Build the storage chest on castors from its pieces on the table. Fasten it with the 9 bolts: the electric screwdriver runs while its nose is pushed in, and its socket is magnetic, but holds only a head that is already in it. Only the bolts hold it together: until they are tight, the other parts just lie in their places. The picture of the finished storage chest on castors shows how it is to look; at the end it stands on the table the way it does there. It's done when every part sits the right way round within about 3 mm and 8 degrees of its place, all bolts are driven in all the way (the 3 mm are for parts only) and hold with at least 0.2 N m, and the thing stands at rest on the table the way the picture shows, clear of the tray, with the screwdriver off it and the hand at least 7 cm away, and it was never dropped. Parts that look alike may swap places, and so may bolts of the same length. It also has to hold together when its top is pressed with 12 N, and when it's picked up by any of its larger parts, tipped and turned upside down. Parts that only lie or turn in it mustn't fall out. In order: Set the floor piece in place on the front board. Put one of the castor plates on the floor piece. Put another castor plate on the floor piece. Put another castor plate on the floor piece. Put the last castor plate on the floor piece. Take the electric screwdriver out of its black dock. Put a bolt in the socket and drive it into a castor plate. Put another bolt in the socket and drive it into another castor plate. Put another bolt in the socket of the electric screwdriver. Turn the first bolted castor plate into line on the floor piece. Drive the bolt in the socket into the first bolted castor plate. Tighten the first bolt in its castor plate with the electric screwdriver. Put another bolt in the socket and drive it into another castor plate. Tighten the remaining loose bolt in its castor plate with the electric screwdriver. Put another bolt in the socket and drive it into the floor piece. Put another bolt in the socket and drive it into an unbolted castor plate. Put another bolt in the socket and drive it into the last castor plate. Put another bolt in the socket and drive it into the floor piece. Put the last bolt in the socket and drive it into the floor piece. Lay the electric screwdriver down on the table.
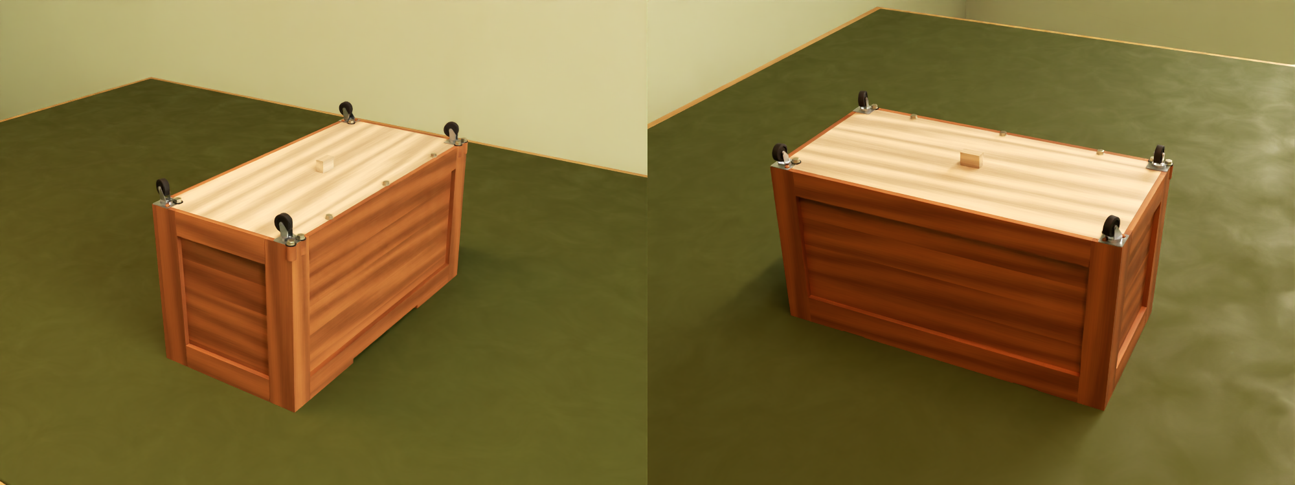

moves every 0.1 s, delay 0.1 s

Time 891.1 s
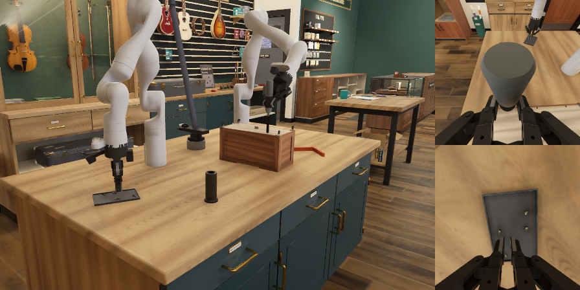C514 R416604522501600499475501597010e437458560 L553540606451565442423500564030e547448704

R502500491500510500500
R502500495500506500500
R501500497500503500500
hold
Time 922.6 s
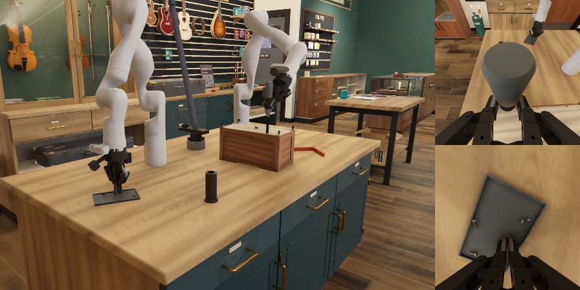C514 R412609531501600499424501565003e424457561 L553541606451566443423499564030e547448704

hold
L500505500
hold
hold
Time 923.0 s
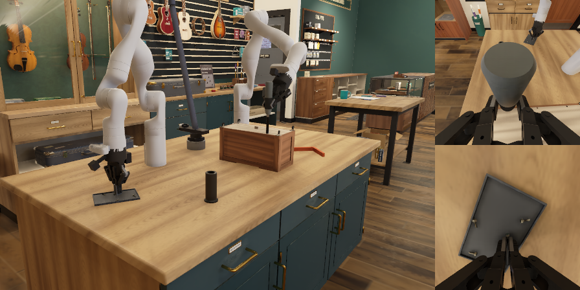C514 R412609531501600499424501565003e424457561 L553542606451566442423500564030e547448704

hold
L499504500
hold
L500504501
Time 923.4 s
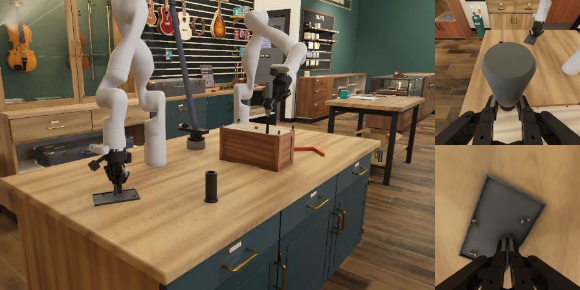C514 R412609531501600499424501565003e424457561 L553542606451566442423500564030e547448704

hold
hold
hold
L500504499
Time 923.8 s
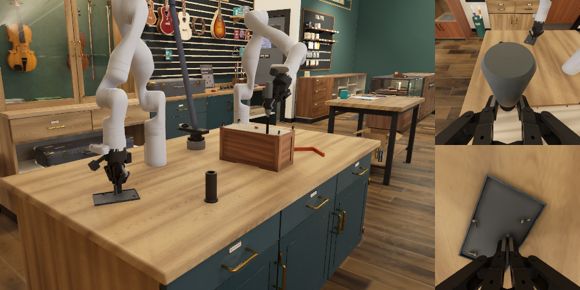C514 R412609531501600499424501565003e424457561 L553542607451565442423500564030e547448704

hold
L500504500
hold
L500504500
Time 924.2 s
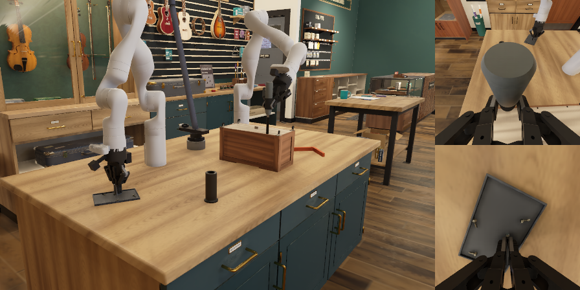C514 R412609531501600499424501565003e424457561 L553542607451566442423500564030e547448704

hold
hold
hold
hold
